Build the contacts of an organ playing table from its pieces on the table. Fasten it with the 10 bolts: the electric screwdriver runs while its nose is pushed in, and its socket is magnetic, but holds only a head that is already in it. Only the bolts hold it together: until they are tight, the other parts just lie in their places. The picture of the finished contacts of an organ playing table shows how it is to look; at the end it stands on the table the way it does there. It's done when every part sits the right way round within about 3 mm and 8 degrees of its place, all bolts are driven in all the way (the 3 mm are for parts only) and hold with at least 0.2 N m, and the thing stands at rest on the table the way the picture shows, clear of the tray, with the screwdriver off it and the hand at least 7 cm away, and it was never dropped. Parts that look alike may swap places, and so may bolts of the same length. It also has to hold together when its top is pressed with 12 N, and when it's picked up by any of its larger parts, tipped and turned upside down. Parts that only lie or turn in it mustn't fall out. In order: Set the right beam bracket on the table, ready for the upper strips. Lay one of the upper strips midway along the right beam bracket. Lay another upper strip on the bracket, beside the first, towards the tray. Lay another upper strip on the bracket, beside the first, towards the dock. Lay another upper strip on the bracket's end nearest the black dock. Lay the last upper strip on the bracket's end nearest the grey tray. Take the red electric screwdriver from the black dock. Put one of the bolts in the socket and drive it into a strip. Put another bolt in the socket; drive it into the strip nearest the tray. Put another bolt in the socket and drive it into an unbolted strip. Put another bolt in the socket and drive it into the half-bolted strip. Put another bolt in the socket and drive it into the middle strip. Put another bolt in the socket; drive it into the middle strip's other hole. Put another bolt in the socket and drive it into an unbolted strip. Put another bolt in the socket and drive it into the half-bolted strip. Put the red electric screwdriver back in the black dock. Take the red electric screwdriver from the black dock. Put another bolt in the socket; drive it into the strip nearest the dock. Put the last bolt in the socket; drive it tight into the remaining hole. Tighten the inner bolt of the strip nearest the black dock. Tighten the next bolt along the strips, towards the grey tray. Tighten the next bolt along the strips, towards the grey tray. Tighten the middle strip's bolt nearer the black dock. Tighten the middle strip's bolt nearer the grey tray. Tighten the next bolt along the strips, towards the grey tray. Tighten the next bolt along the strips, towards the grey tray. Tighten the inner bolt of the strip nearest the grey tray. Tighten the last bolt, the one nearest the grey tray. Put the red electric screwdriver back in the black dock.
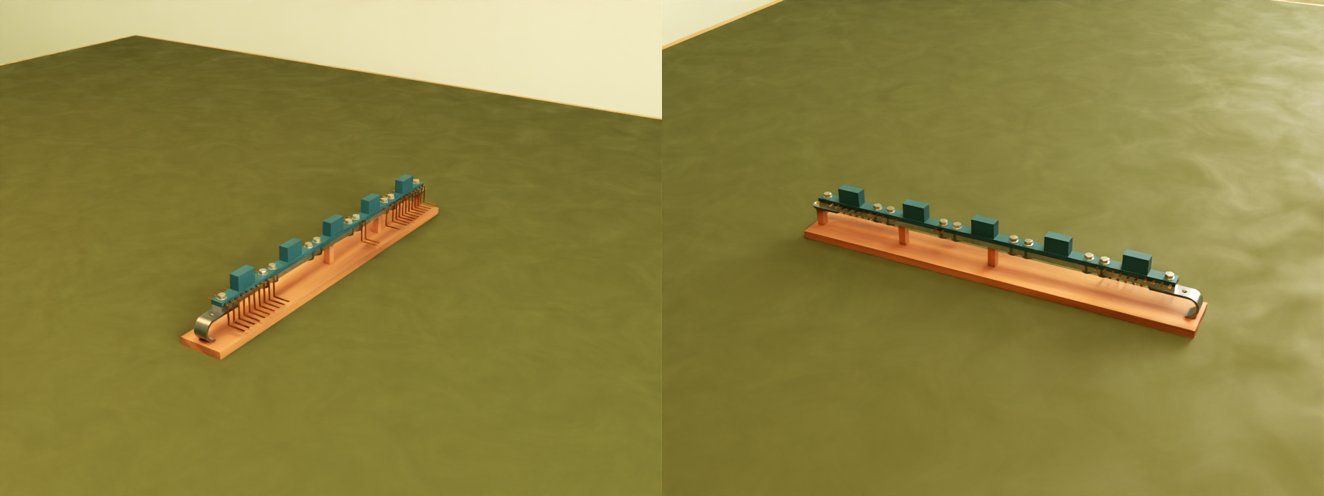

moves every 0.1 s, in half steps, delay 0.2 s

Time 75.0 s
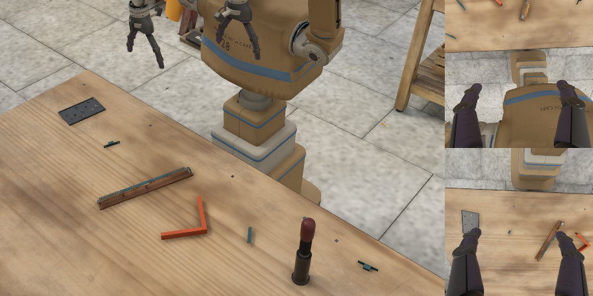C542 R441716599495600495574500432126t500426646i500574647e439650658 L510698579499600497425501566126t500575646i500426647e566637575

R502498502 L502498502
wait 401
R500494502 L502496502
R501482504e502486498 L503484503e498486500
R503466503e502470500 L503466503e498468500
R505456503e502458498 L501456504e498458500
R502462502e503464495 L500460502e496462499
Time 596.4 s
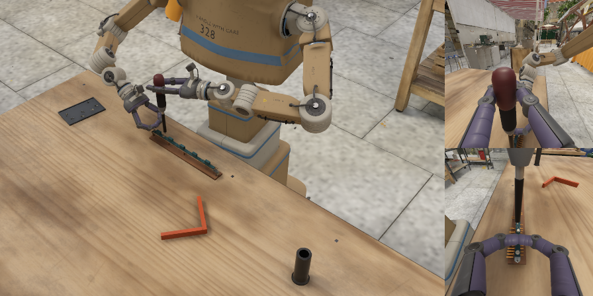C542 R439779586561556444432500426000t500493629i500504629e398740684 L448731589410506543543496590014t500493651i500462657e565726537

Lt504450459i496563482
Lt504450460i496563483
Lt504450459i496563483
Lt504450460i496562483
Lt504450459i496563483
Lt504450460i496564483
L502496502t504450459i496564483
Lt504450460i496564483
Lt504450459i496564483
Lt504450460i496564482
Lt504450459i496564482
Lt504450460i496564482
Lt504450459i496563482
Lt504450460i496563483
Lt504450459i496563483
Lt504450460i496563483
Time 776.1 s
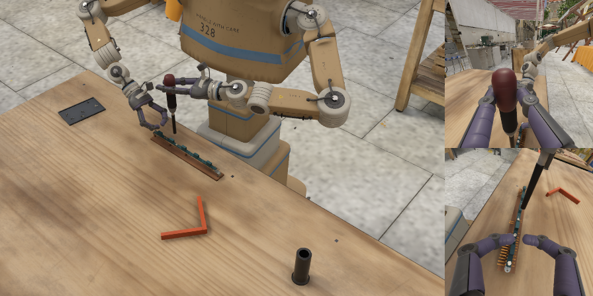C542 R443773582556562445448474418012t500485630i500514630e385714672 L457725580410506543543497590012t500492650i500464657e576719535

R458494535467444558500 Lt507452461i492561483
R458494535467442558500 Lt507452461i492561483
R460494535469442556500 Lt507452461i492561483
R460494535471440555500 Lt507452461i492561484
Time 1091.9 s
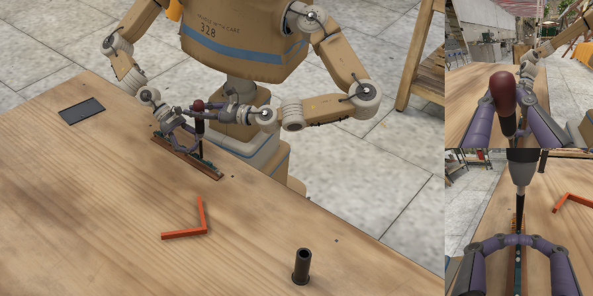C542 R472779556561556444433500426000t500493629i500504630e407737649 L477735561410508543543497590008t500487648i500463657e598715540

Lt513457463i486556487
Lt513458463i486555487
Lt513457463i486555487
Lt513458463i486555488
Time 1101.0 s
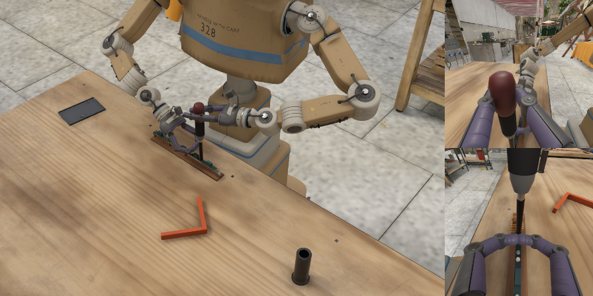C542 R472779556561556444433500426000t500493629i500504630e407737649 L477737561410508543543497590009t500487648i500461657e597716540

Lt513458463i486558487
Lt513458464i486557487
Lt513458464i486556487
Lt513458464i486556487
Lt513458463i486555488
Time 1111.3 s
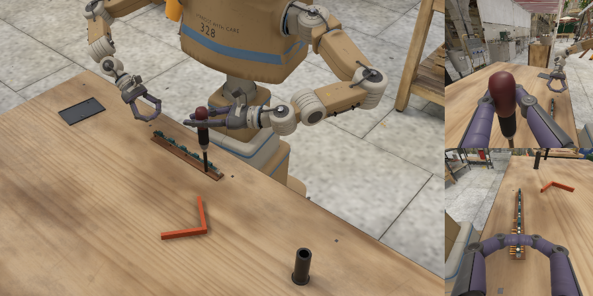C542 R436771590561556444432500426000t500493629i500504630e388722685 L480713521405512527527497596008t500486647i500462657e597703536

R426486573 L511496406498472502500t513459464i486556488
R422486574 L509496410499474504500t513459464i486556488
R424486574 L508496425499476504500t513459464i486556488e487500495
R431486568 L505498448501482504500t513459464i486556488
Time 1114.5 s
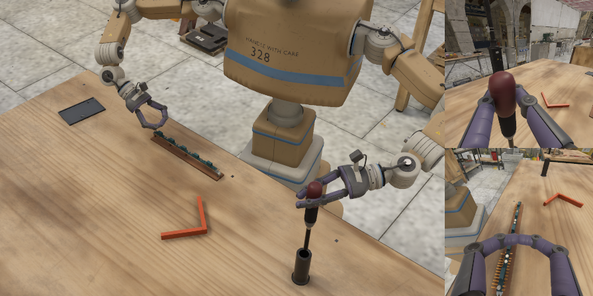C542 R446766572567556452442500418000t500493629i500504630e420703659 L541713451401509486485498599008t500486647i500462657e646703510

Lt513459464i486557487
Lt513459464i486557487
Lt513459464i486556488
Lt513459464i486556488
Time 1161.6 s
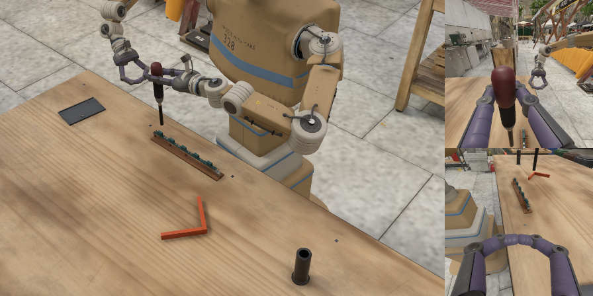C542 R419765633545556431416500446000t500493629i500504630e427706726 L451713577425510565565497576019t500494651i500459657e554715506

Lt500447457 B503468533
Lt500446454 B502484516
Lt500447457
Lt500446454
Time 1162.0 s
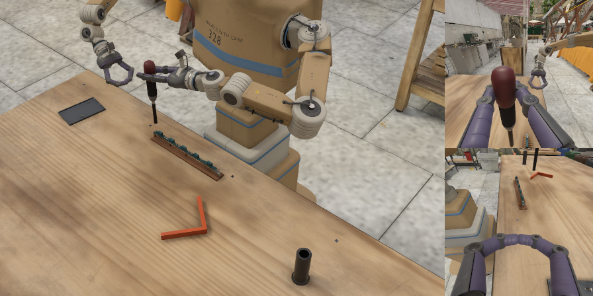C542 R407766632553556436423500437000t500493629i500504630e406706724 L444713580418511556556497583019t500494651i500459657e556715519

Lt500447457
Lt501446454
Lt500447457
Lt501446454
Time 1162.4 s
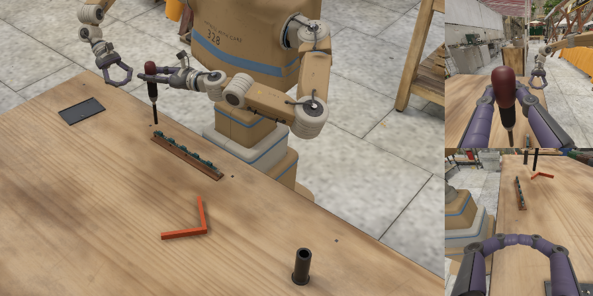C542 R407765631553556436423500436000t500493629i500504630e404706723 L445713579417510555555497583019t500494651i500459657e557715520

Lt500447457
Lt501446454
Lt501447457
Lt501446454
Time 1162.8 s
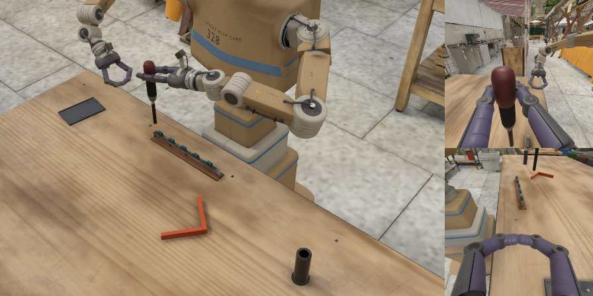C542 R407765631553556436423500436000t500493629i500504630e404706723 L445713579417510555555497583019t500494651i500459657e556715520

Lt501447457
Lt501446454
Lt501447457
Lt501446454
Lt501447457
Lt501446454
Lt501447457
Lt501446454i499568482
Lt501447457
Lt501446454
Lt501447457
Lt501446454
Lt501447457
Lt501446454
Lt501447457
Lt501446454
Lt501447457
Lt501446454
Lt501447457
Lt501446454
Lt501447457
Lt501446454
Lt501447457
Lt501446454
Lt501447457
Lt501446454
Lt501447457
Lt501446454
Lt501447457
Lt501446454
R504498499 Lt501447457
R509500492495502497500t500501499i500499498 Lt501446454
R514504479488506492500t500496500i500505500 Lt501447457
R526514460476512485500t500492501i500510501 L502498502505500503500t501446454
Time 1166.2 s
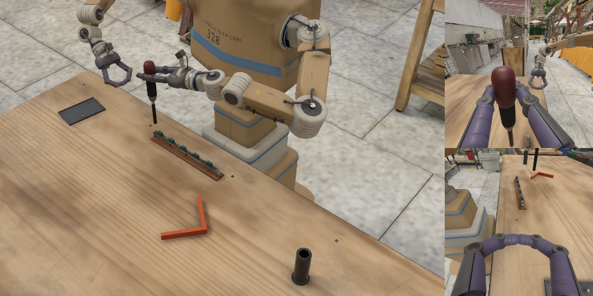C542 R407766631553556436423500436000t500493629i500504630e404706723 L445713579417510555555497583019t500494651i500459657e556715520

R538520441465518479500i500510501 L501500506514498507500t501447457
R546524429460520474500 L500504510530498516500t501446454
R549526424457518472500 L499506516544498525500t501447457
R544524429464514477500 L496510519553498530500t501446454
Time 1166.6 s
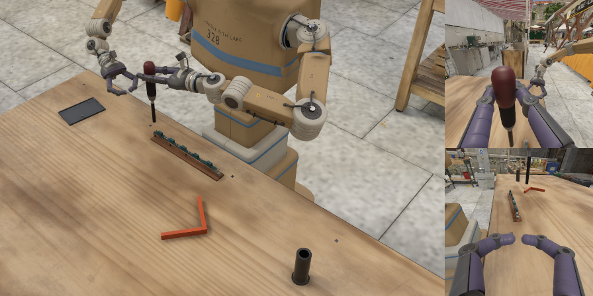C542 R412769621552536423418499443011t500486630i500513631e405712722 L445713580417504555555494583019t500494651i500459657e557718521

R537518441476510485500 L496508517553500530500t501447457
R528512457488506492500 L497506515544502525500t501446454
R517506474 L500504510530502518500t501447457
R510500490 L501500506515500511500t501446454
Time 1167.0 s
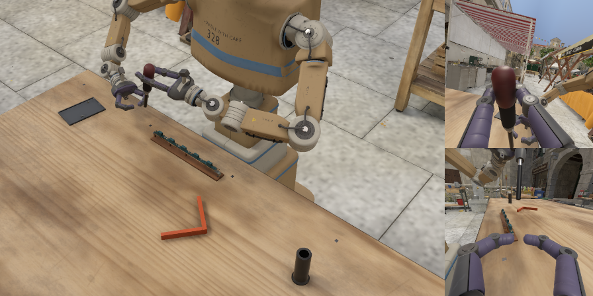C542 R421774607549511414413500450013t500485630i500515631e408731715 L443714583420468550558475577019t500494651i500459657e557739531

R505498497 L503498503505500505500t501447457
Lt501446454
Lt501447457
Lt501446454
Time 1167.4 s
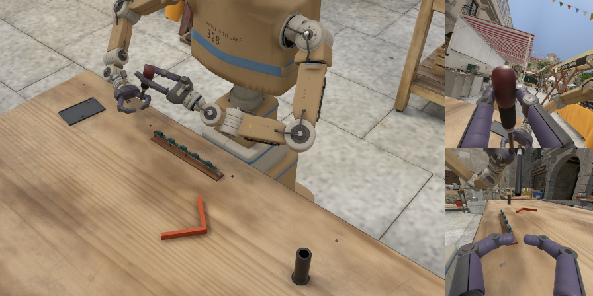C542 R422775605549510413413500451013t500485630i500515631e409734713 L443714583422458546560471574019t500494651i500459657e556746537

Lt501447457
Lt501446454
Lt501447457
Lt501446454
Lt501447457
Lt501446454
Lt501447457
Lt501446454
Lt501447457
Lt501446454
Lt501447457
Lt501446454
Lt501447457
Lt501446454
Lt501447457
Lt501446454
Lt501447457
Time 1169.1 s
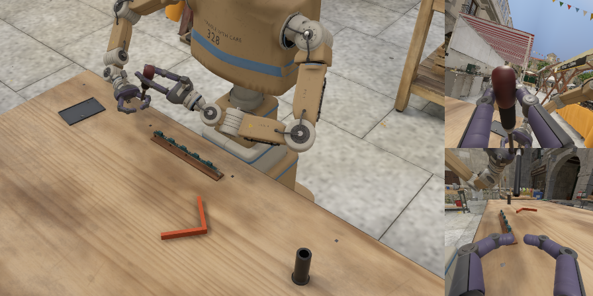C542 R422775605549510413413500451013t500485630i500515631e409734713 L443715583422458547560471574019t500494651i500459657e556746537

Lt501446454
Lt501447457
Lt501446454
Lt501447457
Lt501446454
Lt501447457
Lt501446454
Lt501447457
Lt501446454
Lt501447457
Lt501446454
Lt501447457
Lt501446454
Lt501447457
R500498502 L502496502500500500500t501446454
R494496511 L501494504493500495500t501447457
R487496523505500503500 L496494509483498489500t501446454e493468475
R468494540514500509500 L489494517468498482500t501447457
R449492550528500517500 L485492524454498475500t501446454
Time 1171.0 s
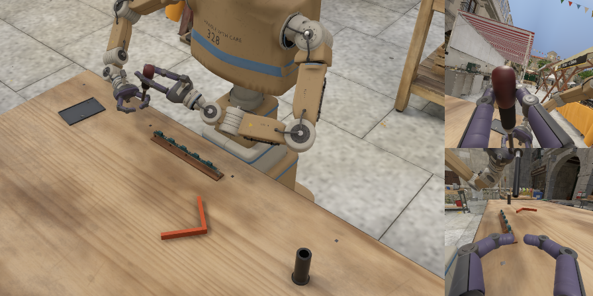C542 R421775607549511413413500451013t500485630i500515631e409733713 L443714584421461548559472576019t500494651i500459657e556745536

R434488553547500527500 L483492526447500470500t501447457
R425486551563498536500 L485492524449500472500t501446454
R419486552572498542500 L489494517461502480500t501447457
R417486550575498543500 L494494511475502487500t501446454
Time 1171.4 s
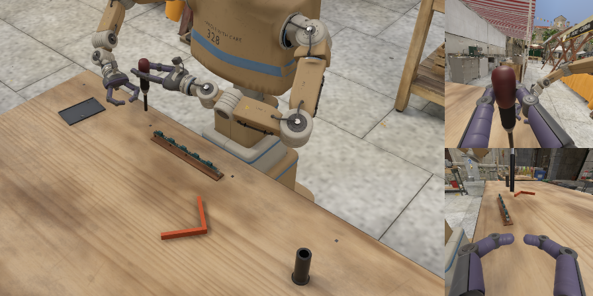C542 R409774617545538419413500451013t500485630i500515631e405720719 L439715590417493555555487582019t500494651i500459657e551731528

R419488550575498543500 L499496504486502493500t501447456i499567482
R418488548575496543500e457478413 Lt501446454i499567482
R429488542568496539500e459468402 Lt501448457
R440488533563496536500e464452399 Lt501446454i499566483
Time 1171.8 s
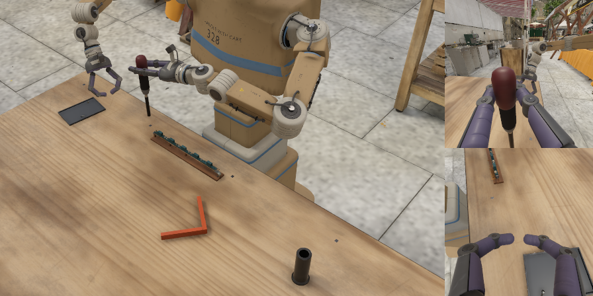C542 R391772628526583451413499450013t500485630i500515631e400709716 L437716592417509555555496583017t500493651i500460657e544720525

R447494530556498531500e474434405 Lt501448457i499566483e500494500
R445502530551498528500 Lt501446454i499566483
R449510527540498524500e491444420 Lt501448457i499566483
R466528522524500515500 Lt501447454i499566483e498502500
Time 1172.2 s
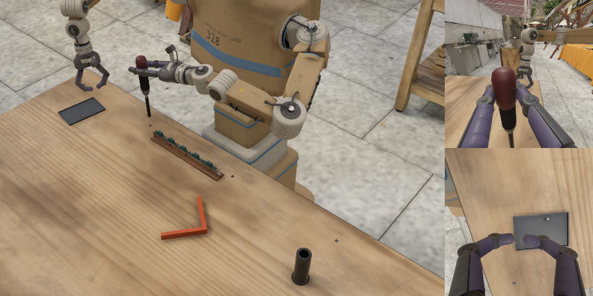C542 R377771636506599490414500449013t500485630i500515631e394700699 L437716592417509556555496583017t500493651i500460657e544719524

R481536514512500510500e498492472 Lt501448457i499566483
R488544511 Lt501447454i499566483
R487536507e499498486 Lt501448457i499566483
R491540508 Lt501447454i499566483e500494502
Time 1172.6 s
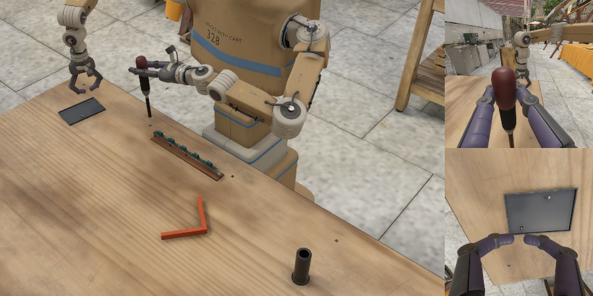C542 R370778640497600506415500448013t500485630i500515631e393694689 L437716592417509556555496583017t500493651i500460657e544719524

R491534508 Lt501448457i499566483
R495522505498500500500 Lt501447454i499566484
R499516504 Lt501448457i499566484
Lt501447454i499566484
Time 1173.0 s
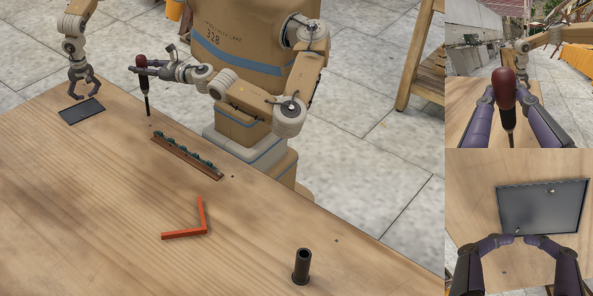C542 R367786642496600506415500448013t500485630i500515631e392694687 L437716592417509556555496583017t500493651i500460657e544718524

Lt501448457i499567484
Lt501447454i499567484
Lt501448457i499567483
Lt501447454i499568483
Lt501448457i499568483
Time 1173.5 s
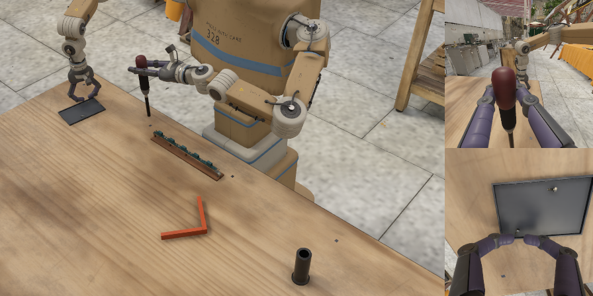C542 R367787642496600506415500448013t500485630i500515631e392696687 L437716592417509556555496583019t500493651i500458657e544719524

Lt501446454i499567482
Lt501448457
Lt501446454i499568482
Lt501448457i499567482
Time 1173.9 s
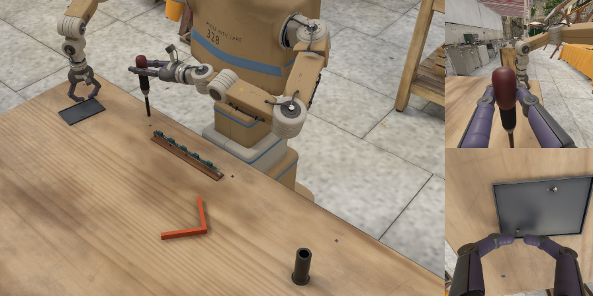C542 R367787642496600506415500448013t500485630i500515631e392696687 L437716592417509556555496583018t500494651i500460657e544719524

Lt501446454i499567482
Lt501448457i499567482
Lt501446454i499567482
Lt501448457i499567482
Lt501446454i499567482
Lt501448457i499567482
Lt501446454
Lt501448457i499567481
Lt501446454i499567481
R502498500 Lt501448457i499567481
R502502500 Lt501446454i499566482
R503504497 Lt501447457i499566482
R505508497 Lt501446454i499566482
R505508497 Lt501447457i499566482
R505508497 Lt501446454i499566482
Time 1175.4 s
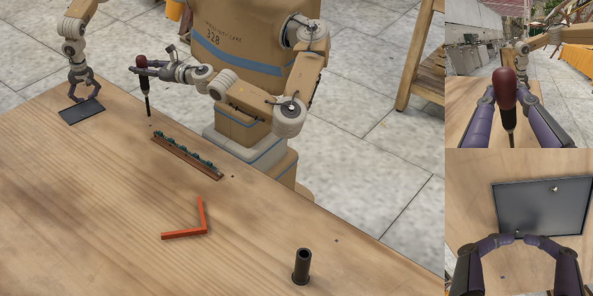C542 R367788642496600506415500448013t500485630i500515631e392696686 L437716592417509556555496583017t500494651i500461657e544719524

R505504497 Lt501447456i499566482
Lt501446455i499566482
Lt501447456i499566482
R502498502 Lt501446455i499566482
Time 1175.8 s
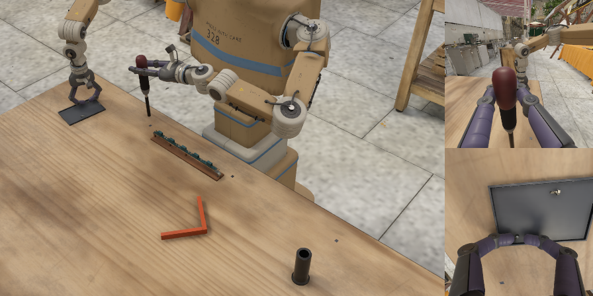C542 R367790641496600506415500448013t500485630i500515631e392697685 L437716592417509556555496583017t500494651i500461657e544719524

Lt501447456i499566482
Lt501446455i499566482
Lt501447456i499566482
Lt501446455i499566482
Lt501447456i499566482
Rt500505500i500496500 Lt501446455i499566482
Rt500506500i500495500 Lt501447456i499566482
Rt500506500i500495500 Lt501446455i499565482
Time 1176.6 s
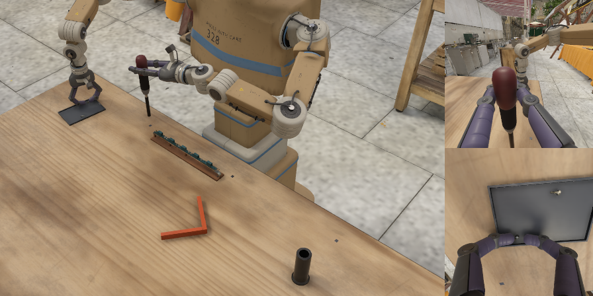C542 R367791641496600506415500448013t500485630i500515631e392697685 L437716592417509556555496583017t500494651i500461657e544719524

Rt500504500i500495500 Lt501447456i499565483
Rt500503500i500495500 Lt501446455i499565483
Rt500499499i500498499 Lt501447456i499565483
Rt500501497i500495496 Lt501446455i499565483
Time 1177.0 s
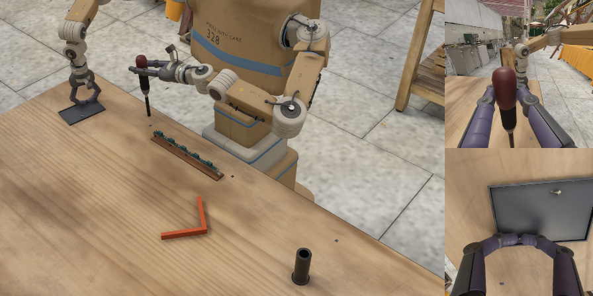C542 R367791641496600506415500448002t500491631i500510631e392697685 L437716592417509556555496583017t500494651i500461657e544719524

Lt501447456i499565483
Rt500504498i500495498 Lt501446455i499566483
Lt501447456i499566483
Ri500496498 Lt501446455i499566483
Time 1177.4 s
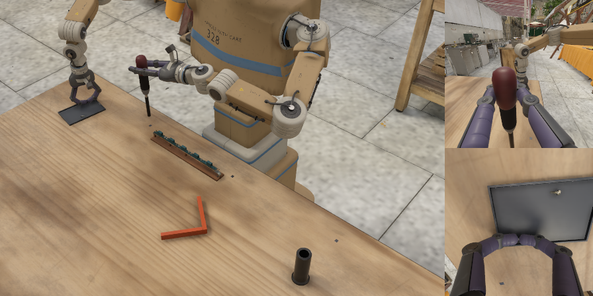C542 R367791641496600506415500448001t500490629i500508630e392697685 L437716592417509556555496583017t500494651i500460657e544719524

Rt500503499 Lt501447456i499567483
Ri500495497 Lt501446455i499567482
Lt501447456i499567482
Lt501446455i499567482
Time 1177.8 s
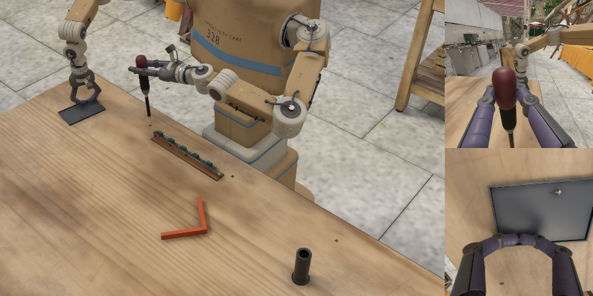C542 R367791641496600506415500448000t500491630i500508631e392697685 L437716592417509556555496583018t500494651i500459657e544719524

Lt501447456i499567482
Lt501446455i499567482
Lt501447456i499567482
Lt501446455i499567481
Lt501447456i499567481
Lt501446455i499567481
R502494500 Lt501447456i499566481
R502492500 Lt501446455i499566481
R499492496 Lt501447456i499566482
R494492491t500502499i500496498 Lt501446455i499565482
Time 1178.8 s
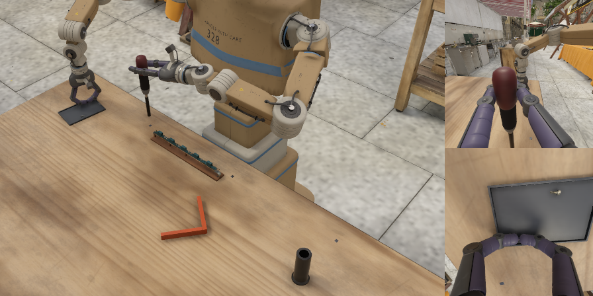C542 R367791641496600506415500448000t500491630i500508631e392697685 L437716592417509556555496583016t500494651i500461657e544719524

R493494487t500501499i500498499 Lt501447456i499565482
R496498491t500497500i500502500 Lt501446455i499566482
R499502494t500493501i500507501 Lt501447456i499566482
Rt500492501i500509501 Lt501446455i499565482
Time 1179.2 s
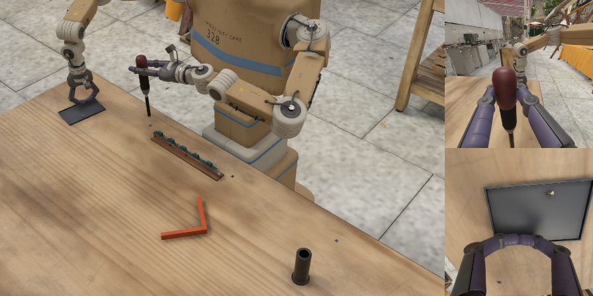C542 R366790639497600506415500448000t500493629i500506629e392697683 L437716592417509556555496583016t500494651i500461657e544719524

Lt501447456i499566482
R502496502t500498500 Lt501446455i499566482
R501494504 Lt501447456i499566482
R499488506 Lt501446455i499566482
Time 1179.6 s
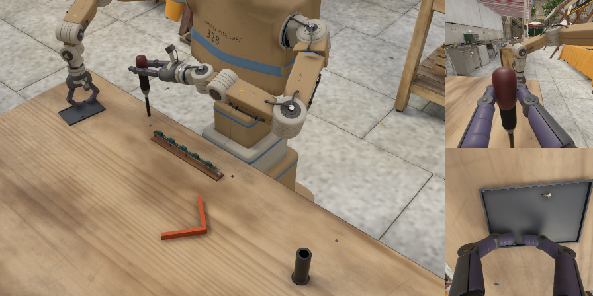C542 R365791638496600506415500448012t500485630i500514630e392698682 L437716592417509556555496583017t500494651i500461657e544719524

R499486506 Lt501447456i499566482
R501488504 Lt501446455i499565482
R501490504 Lt501447456i499565482
Lt501446455i499565482
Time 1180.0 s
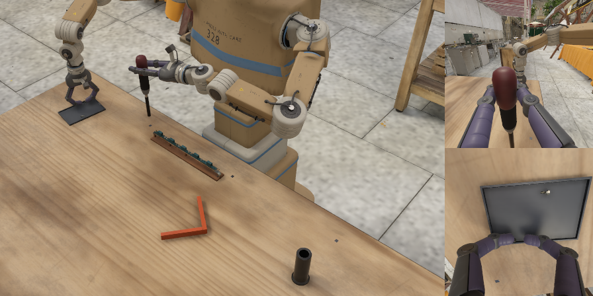C542 R365789639496600506415500448014t500485630i500515630e392697683 L437716592417509556555496583017t500494651i500461657e544719524

Lt501447456i499565482
Lt501446455i499565482
Lt501447456i499565483
Lt501446455i499565483
Lt501447456i499565483
Lt501446455i499566483
Lt501447456i499566482
Lt501446455i499566482
Lt501447456i499567482
Lt501446455i499566482
Lt501447456i499566482
Lt501446455i499565482
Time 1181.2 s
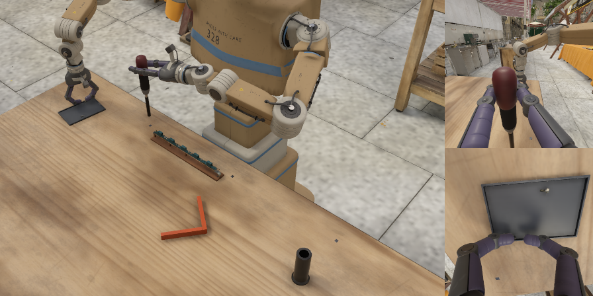C542 R365788640496600506415500448014t500485630i500515630e392697684 L437716592417509556555496583017t500494651i500460657e544719524

Lt501447456i499565482
Lt501446455i499565482
Lt501447456i499565482
Lt501446455i499565483
Lt501447456i499565483
Lt501446455i499565483
Lt501447456i499566483
Lt501446455i499566482
Lt501447456i499566482
Lt501446455i499567482
Lt501447456i499566482
Lt501446455i499566482
Lt501447456i499566482
Lt501446455i499565482
Lt501447456i499565482
Lt501446455i499565482
Lt501447456i499565482
Lt501446455i499565482
Lt501447456i499565483
Lt501446455i499565483
Lt501447456i499565483
Lt501446455i499566483
Lt501447456i499566482
Lt501446455i499566482
Lt501447456i499567482
Lt501446455i499566482
Lt501447456i499566482
Lt501446455i499566482
Lt501447456i499565482
Lt501446455i499565482
Lt501447456i499565482
Lt501446455i499565482
Lt501447456i499565482
Lt501446455i499565483
R504498501500494500500 Lt501447456i499565483
R505502505500488500500 Lt501446455i499565483
R506504507500482502500 Lt501447456i499566483
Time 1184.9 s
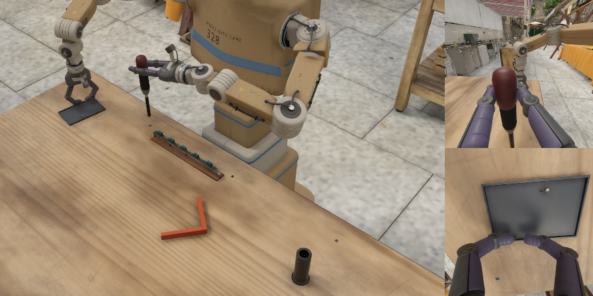C542 R365789640496600506415500448014t500485630i500515630e392697684 L437716592417509556555496583017t500494651i500461657e544719524

R506504507500480502500 Lt501446455i499566482
R505504505500480500500 Lt501447456i499566482
R503504505500484500500 Lt501446455i499567482
R503502503500490500500 Lt501447456i499566482
